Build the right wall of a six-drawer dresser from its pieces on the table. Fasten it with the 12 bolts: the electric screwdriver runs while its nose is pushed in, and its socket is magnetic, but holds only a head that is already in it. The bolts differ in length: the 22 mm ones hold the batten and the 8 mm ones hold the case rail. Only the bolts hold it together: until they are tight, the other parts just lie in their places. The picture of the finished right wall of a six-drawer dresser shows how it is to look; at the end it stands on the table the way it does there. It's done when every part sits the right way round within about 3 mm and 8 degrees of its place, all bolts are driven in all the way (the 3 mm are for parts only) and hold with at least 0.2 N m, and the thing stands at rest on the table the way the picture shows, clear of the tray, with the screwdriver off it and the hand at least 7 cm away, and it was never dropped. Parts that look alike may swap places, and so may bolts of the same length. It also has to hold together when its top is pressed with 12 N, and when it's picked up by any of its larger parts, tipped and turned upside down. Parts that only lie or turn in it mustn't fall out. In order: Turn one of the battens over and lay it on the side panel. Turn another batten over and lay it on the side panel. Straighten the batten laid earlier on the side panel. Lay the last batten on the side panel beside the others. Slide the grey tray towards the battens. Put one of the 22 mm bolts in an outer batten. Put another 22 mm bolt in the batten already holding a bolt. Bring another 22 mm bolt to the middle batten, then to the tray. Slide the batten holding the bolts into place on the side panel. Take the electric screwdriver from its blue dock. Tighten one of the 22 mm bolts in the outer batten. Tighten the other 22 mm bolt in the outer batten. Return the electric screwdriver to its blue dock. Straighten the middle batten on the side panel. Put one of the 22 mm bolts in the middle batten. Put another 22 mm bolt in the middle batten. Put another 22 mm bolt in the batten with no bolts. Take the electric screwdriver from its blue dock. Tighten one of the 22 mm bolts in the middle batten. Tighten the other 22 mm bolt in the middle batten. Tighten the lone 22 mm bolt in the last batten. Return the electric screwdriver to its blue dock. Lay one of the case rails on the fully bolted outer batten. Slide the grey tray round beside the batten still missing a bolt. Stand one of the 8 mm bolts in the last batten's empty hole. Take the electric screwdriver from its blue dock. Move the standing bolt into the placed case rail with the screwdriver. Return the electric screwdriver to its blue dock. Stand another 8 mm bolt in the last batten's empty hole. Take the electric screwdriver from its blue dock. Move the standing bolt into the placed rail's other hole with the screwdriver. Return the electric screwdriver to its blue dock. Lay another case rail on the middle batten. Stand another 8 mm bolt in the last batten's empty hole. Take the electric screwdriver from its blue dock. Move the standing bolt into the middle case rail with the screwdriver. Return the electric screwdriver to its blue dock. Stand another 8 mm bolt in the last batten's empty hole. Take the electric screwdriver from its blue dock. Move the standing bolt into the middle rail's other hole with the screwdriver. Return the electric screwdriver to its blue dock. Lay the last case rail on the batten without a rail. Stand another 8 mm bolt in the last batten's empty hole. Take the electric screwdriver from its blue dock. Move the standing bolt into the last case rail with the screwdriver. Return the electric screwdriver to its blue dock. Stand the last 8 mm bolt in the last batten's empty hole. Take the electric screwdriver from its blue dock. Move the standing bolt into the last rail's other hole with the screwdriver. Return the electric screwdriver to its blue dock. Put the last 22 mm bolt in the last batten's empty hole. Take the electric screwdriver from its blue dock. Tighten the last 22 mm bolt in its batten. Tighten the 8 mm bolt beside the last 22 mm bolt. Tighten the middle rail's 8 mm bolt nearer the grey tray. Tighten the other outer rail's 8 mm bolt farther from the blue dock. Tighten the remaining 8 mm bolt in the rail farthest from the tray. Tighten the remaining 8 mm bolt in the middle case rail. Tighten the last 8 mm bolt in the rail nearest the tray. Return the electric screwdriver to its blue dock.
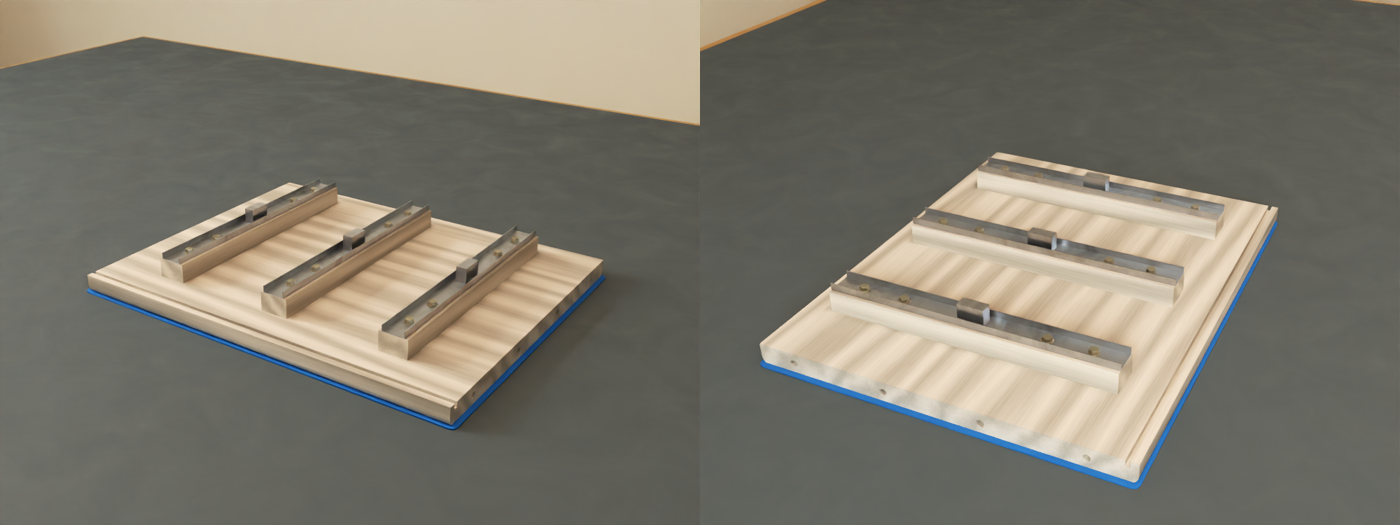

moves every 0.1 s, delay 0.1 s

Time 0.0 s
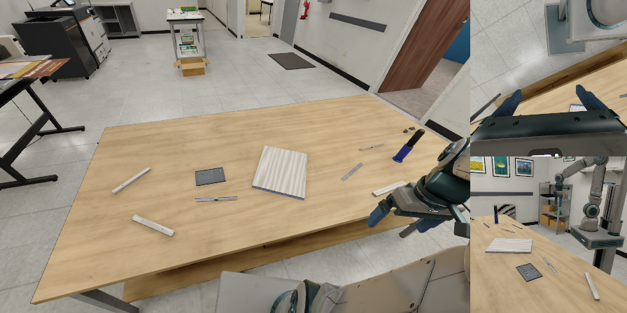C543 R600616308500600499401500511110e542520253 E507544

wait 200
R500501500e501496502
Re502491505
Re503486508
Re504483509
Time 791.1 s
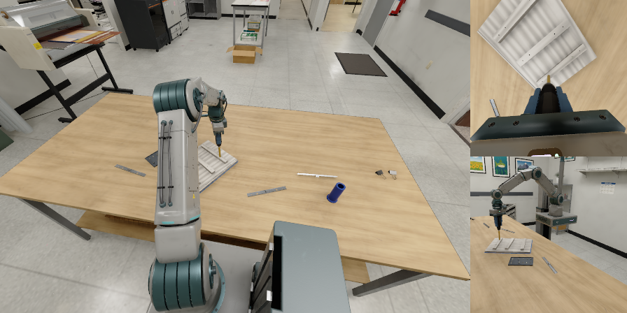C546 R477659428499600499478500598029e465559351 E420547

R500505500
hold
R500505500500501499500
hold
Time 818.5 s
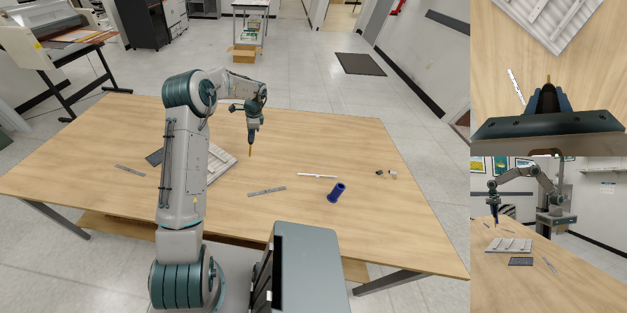C546 R521643413499600500497500600029e477551344 E420547

R549492475
R550493475
R550494475
R550493475
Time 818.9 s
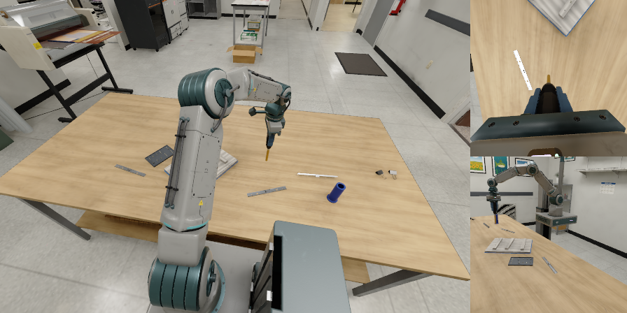C546 R538641405499600500497500600029e485550342 E420547

R550492475
R550492474
R549492474
R550492475
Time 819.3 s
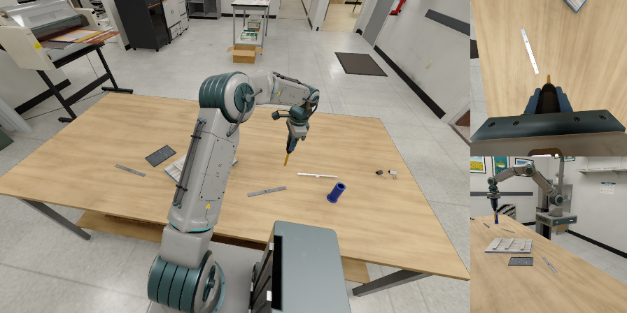C546 R561638393499600500497500600029e499552339 E420547

R551493475
R551494474
R549493474
R547493475
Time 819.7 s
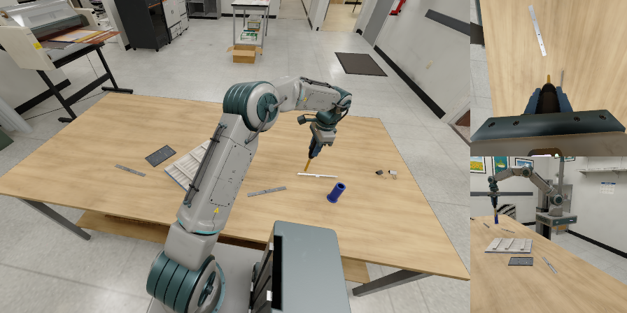C546 R582636383499600500497500600029e512556337 E420547

R546494476
R543495477
R539495479
R534497483
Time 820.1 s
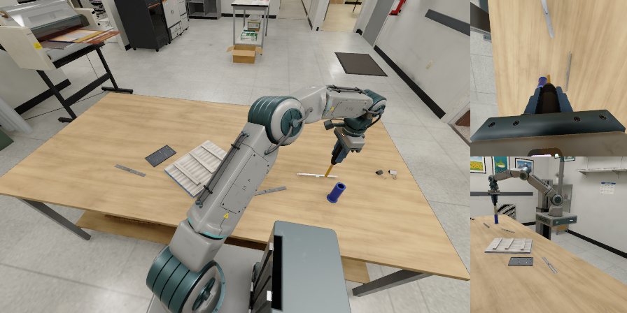C546 R598634375499600500497500600029e522561334 E420547

R528499486
R520500490
R512500494
R505500498
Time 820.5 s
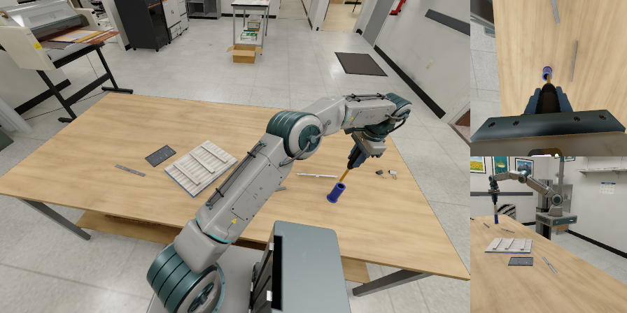C546 R611633369499600500497500600029e532568331 E420547

hold
hold
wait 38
R500502499
R500506498
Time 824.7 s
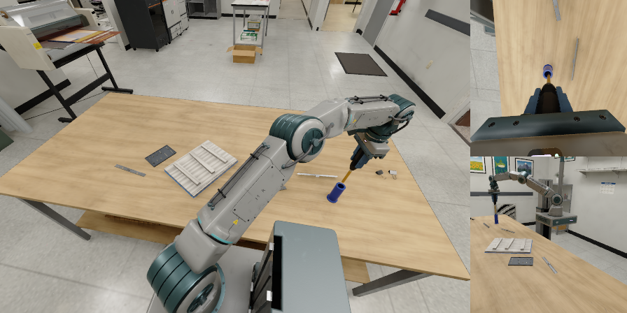C546 R611633368499600500497500600029e532568330 E420547

R500515498
R501523498
R501530498
R502533499
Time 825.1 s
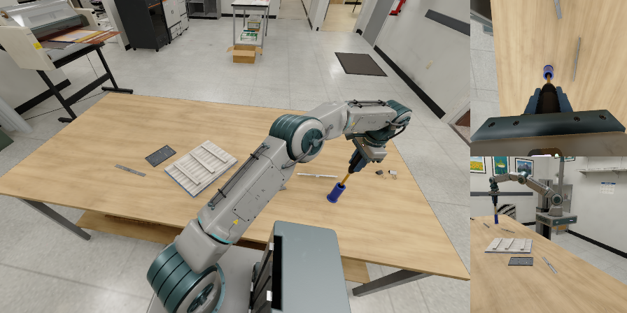C546 R612641368499600500497500600029e533570331 E420547

R501533499
R500531499
R499525500
R499518500
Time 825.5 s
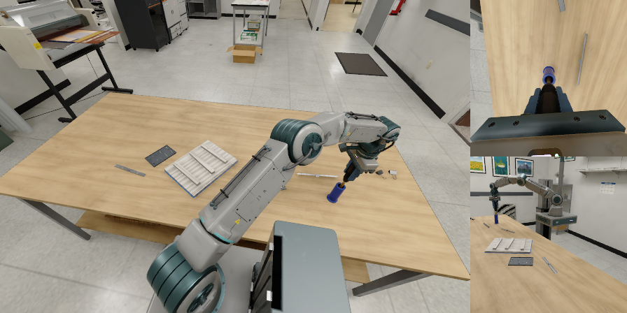C546 R612654367499600500497500600029e534575333 E420547

R500512500
R500508500
hold
hold
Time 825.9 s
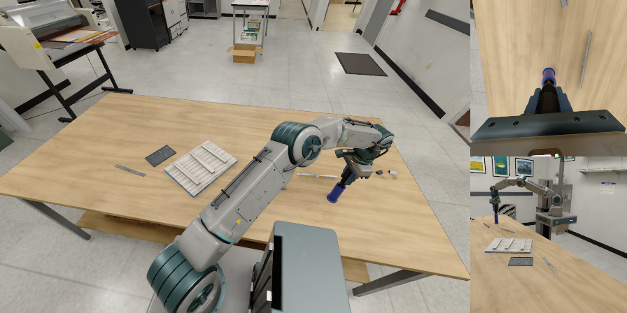C546 R612659368499600500497500600029e535576334 E420547

hold
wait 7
R500501500
R500503500
R500504499
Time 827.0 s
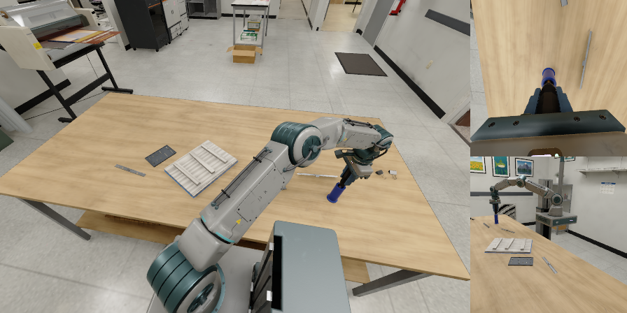C546 R612660368499600500497500600029e535577334 E420547

R499504499
R499505500
R499505501
R500504500
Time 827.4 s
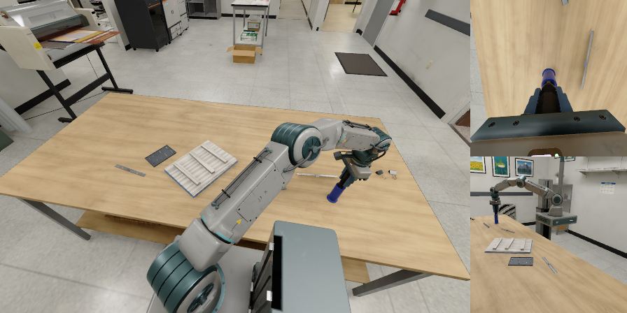C546 R612663368499600500497500600029e535578334 E420547

R500503500
R500504500
R499504500
hold
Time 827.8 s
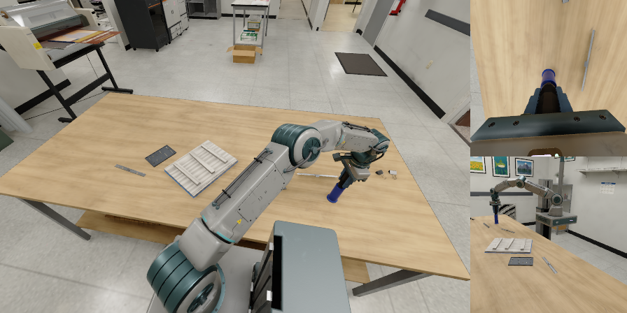C546 R612664368499600500497500600029e535578334 E420547

hold
hold
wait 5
R500503499499500500533
hold
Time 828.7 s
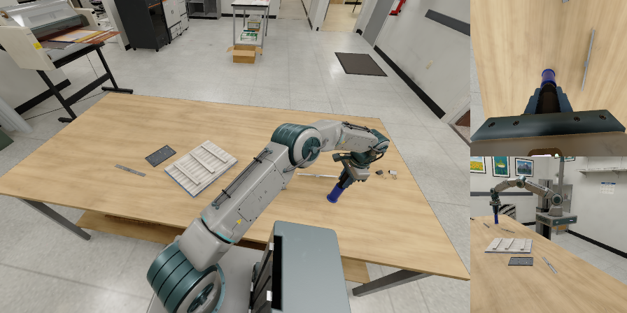C546 R612664368499600500497500600046e535578335 E420547

R500501500
hold
hold
hold
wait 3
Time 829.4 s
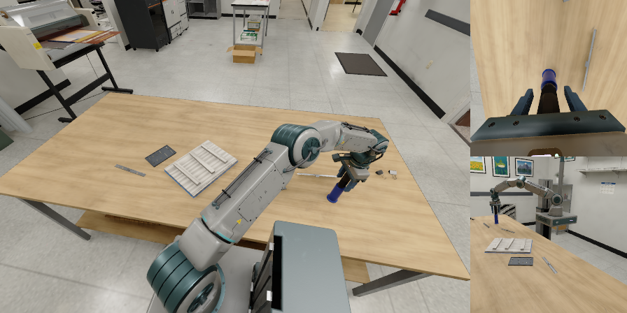C546 R612665368499600500497500600062e535579335 E420547

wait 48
R500496500
R500490500
R500480500
R500470499
R501462499
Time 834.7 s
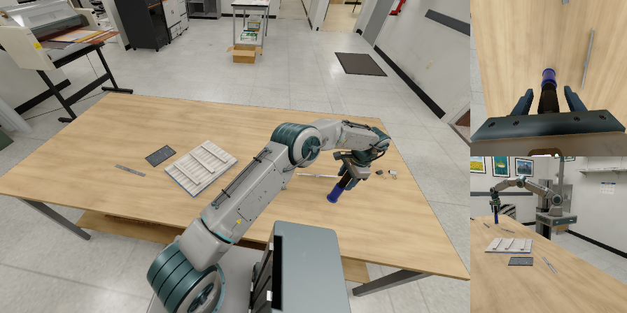C546 R612659368499600500497500600062e534575334 E420547

R501457500
R496460501500501500500
R489466504500502500500
R476480508500504501500
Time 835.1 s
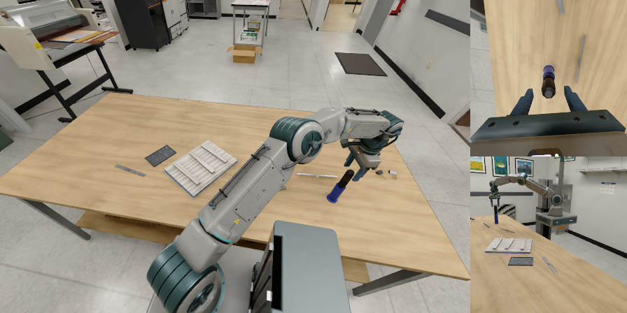C546 R611643368500600500498500600062e531569332 E420547

R464493513500505501500
R454504516500507500500
R449510517500507500480
R446513517499508500500
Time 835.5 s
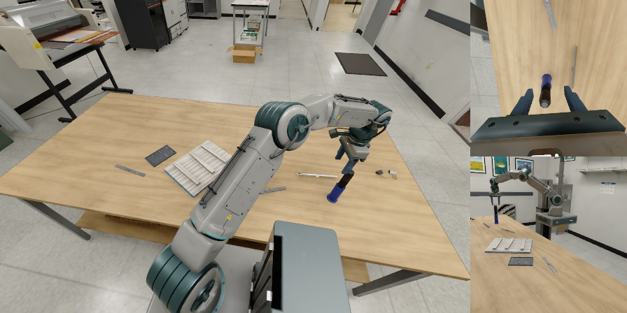C546 R599640372499600500504500600062e522561334 E420547

R446513518499508500500
R446513519500508500500
R447514518500508500500
R448514517500508501500
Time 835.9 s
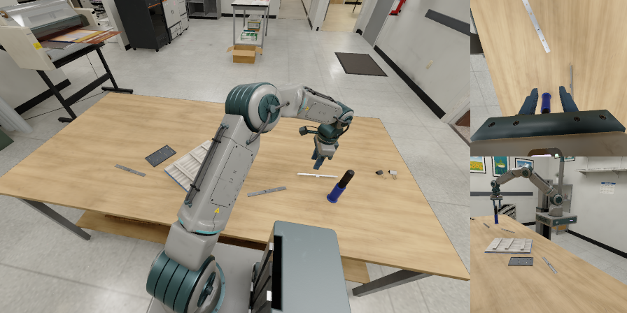C546 R574647380499600500517500599042e503553339 E420547

R448514517500508501500
R447514517500508500500
R446515517500507500500
R446514518500507500500
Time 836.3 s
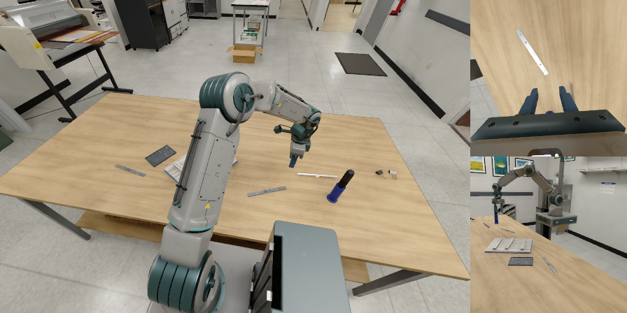C546 R553652387499600500528501596042e489550342 E420547

R448513517500508500500
R448513517500508500500
R447513517500508500500
R446513517500508501500
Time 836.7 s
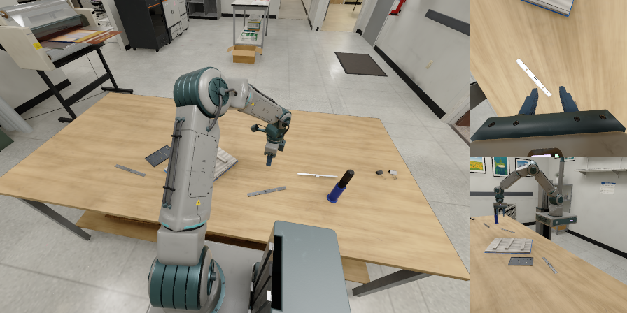C546 R534657393499600500537501593042e480550343 E420547

R446513518500508501500
R447513518500508500500
R447513519500508500500
R447513519500508500500
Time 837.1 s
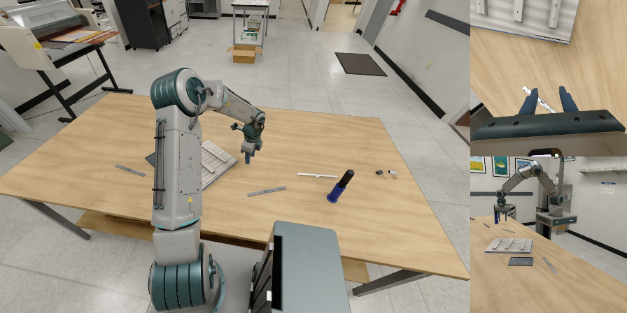C546 R510663400499600499548501587042e463553346 E420547

R449513517500507500500
R449513517500507500500
R449514517500508500500
R448515517500508500500
